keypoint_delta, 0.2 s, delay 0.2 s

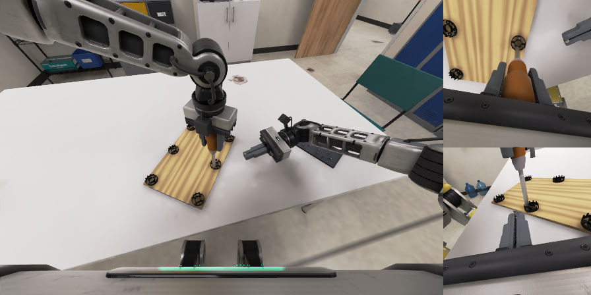R 86 399 280, -92 18 -34, -34 0 94, 2. L -26 318 262, -1 100 -1, 92 0 -40, 37. Base. Head 0 52. Camera 460, 0 79 62, 100 0 0

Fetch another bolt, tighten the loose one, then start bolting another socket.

R500500500498500505501500496 L500506500491500504509500496 E500499
